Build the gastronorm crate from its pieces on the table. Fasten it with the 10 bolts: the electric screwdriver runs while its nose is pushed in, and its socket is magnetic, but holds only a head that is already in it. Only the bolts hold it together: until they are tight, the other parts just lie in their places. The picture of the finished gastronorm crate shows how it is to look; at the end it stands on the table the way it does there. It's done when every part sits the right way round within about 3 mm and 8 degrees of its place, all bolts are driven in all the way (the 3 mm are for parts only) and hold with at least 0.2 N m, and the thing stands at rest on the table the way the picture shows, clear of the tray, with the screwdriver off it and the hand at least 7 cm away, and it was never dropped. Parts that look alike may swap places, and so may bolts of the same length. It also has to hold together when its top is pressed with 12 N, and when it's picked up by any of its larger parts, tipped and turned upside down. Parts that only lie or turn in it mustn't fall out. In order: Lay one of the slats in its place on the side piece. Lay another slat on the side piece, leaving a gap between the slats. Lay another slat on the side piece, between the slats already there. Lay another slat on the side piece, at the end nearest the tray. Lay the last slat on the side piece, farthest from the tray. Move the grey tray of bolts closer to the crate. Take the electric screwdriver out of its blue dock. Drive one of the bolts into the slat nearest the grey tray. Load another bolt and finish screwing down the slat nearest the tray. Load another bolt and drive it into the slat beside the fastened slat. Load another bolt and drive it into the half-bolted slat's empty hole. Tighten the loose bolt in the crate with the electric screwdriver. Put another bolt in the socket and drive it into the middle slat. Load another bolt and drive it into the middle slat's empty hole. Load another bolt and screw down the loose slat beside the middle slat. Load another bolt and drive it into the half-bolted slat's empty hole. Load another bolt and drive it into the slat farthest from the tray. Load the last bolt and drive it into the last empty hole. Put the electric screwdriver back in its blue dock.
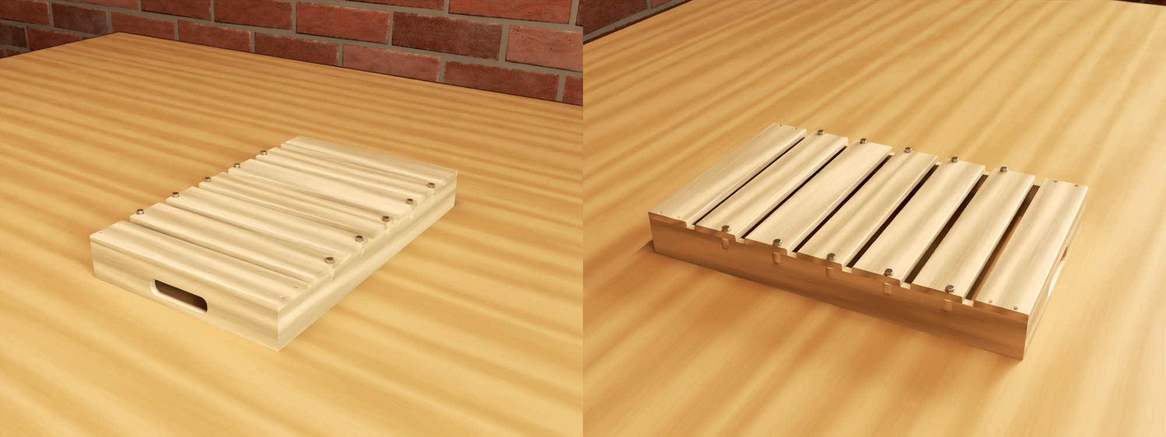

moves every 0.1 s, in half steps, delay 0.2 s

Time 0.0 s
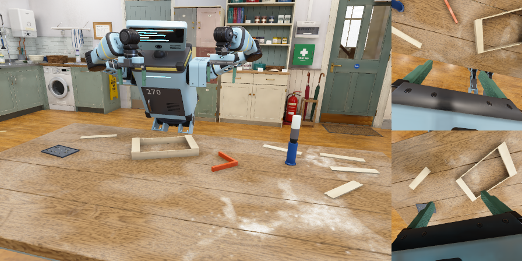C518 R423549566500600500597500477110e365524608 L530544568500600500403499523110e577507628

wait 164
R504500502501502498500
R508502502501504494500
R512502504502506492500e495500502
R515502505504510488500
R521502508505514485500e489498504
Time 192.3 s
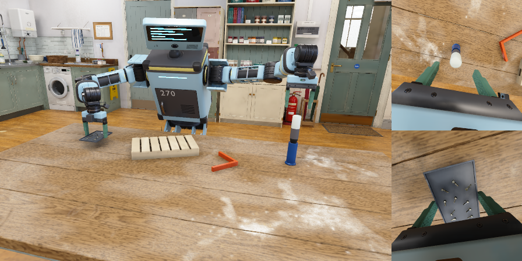C518 R373616565500600501597501478096e337559633 L607562516499600500403499523080e599533589

hold
L500500500
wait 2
R500504500
R502522501
R502530501
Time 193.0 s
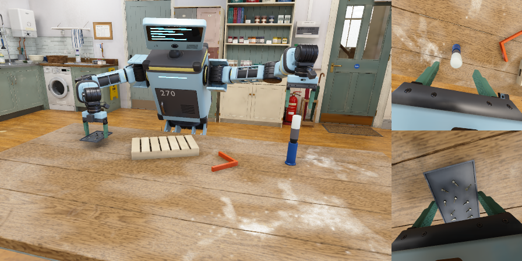C518 R373616565500600501597501477096e337559633 L607562516499600500403499523080e598533589

R500526500
R500518500
R501512503
R500506500
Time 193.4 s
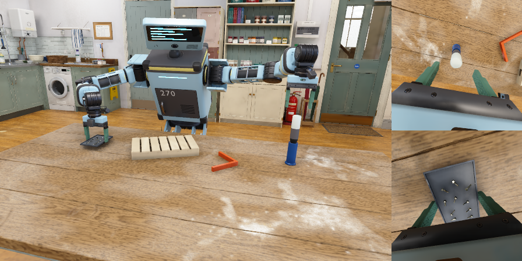C518 R373622565500600501597500477096e338562633 L607562516500600500403499523080e598533589

R500506500
R502504501
hold
hold
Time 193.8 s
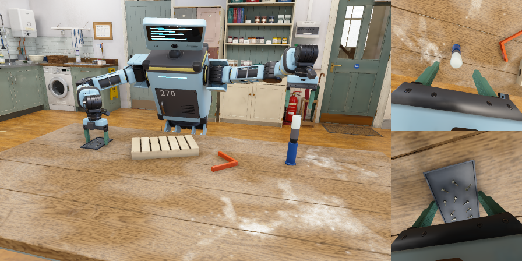C518 R373626565500600501597501477096e338564633 L607562516499600500403499523080e598533589

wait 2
R502498501500500500514
R502504501
R499504502
hold
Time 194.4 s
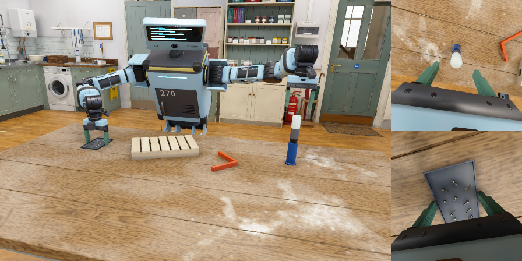C518 R373626565500600501597500477103e338564633 L607562516499600500403499523080e598533589

hold
R500488500
R500466500
R500442500
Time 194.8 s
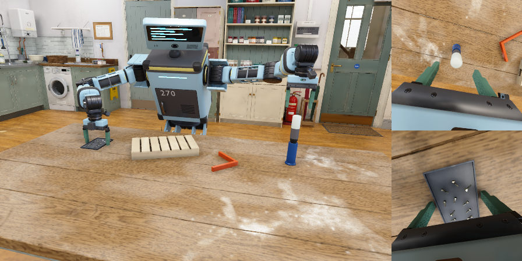C518 R374626565500600500597500477110e338564633 L608562516499600500403499523080e598533589

R502426501
R502432501e495468497
R500448500
R500470500
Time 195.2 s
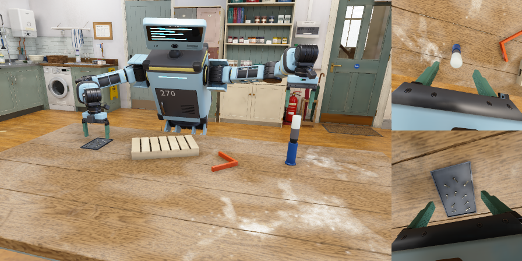C518 R374615565500600500597500477110e337560633 L608562516499600500403499523080e598533589

R500488500
hold
hold
hold
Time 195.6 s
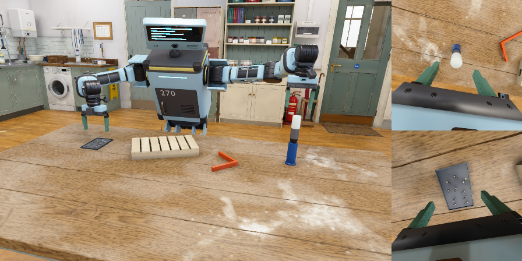C518 R374608565500600501597501477110e337556633 L607562516499600500403499523080e598533589

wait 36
L500504500
L500520500
L501538498
L501552498
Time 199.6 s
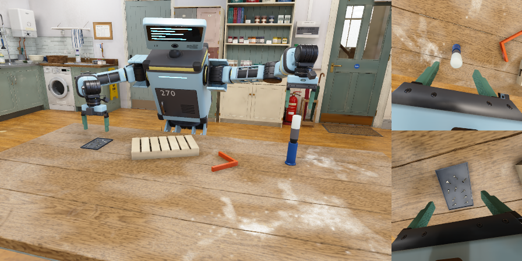C518 R374608565500600501597500477110e337556633 L607563516499600500403499523080e598533589

L500560500
L500562500
L500562500
L500560500
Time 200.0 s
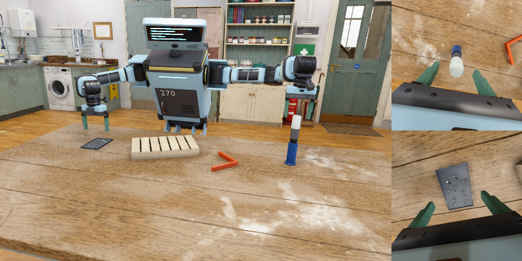C518 R374608565500600501597500477110e337556633 L608574516500600500403499523080e600537591

L500558500
L500548500
L500536500
L500518500
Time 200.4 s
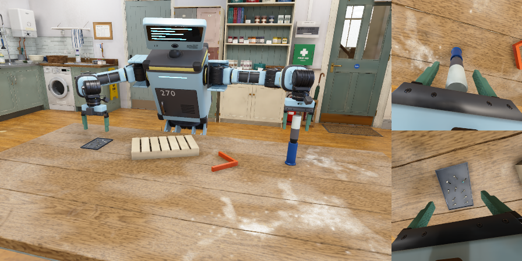C518 R374608565500600501597500477110e337556633 L608587516499600500403499523080e602541593

hold
hold
hold
hold
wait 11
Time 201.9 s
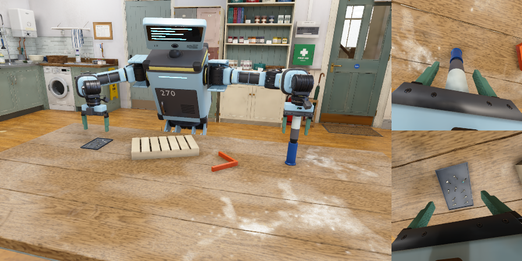C518 R374608565500600501597500477110e337556633 L608591516499600500403499523080e602542593

L500500500500500500460
L500500500500500500460
L500500500500500500460
L500500500500500500460
L500500500500500500460
L500502500500500500490
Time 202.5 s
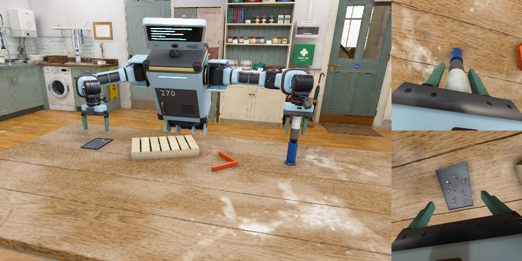C518 R374608565500600501597500477110e337556633 L608591516499600500403499523049e602542593

L500502500500500500490
L500502500500500500490
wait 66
R500500500500498500460 L500500500
R503504504500490500460 L500488500
R507510508500480500460 L500470500
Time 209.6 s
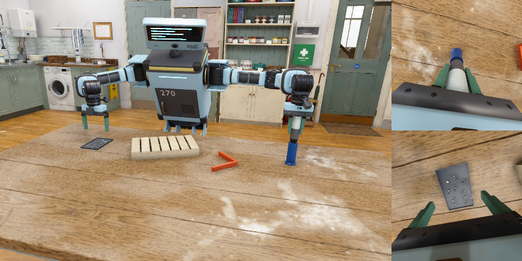C518 R374608565500600501597500477110e337556633 L608591516500600500403500523036e602542593

R511518514500468500460 L498446499
R511522519500456500460 L498428499
R512524520500452500460 L498422499e491472491
R512524520500454500460 L500424500
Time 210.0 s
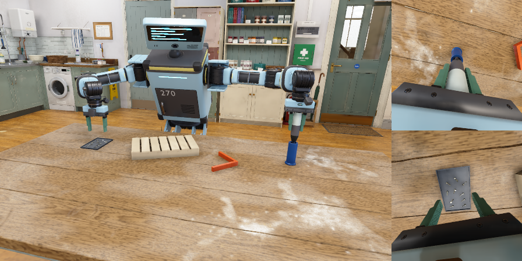C518 R375610566500600501600500492064e337557633 L608585516499600500403499523036e602541593

R511520514500462500500 L502426501
R507516513500474500500 L499430502
R504506506500486500500 L484448505
R501502503500494500500 L462478508501500503500
